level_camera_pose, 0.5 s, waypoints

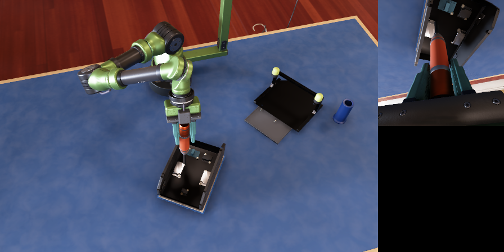R -12 903 587, 6 93 -36, 99 0 15, 34. Camera 1086, 0 82 57, 100 0 0
R497726397506593464599500515034

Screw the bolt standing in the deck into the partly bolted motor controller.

R497727397506593464599500515025
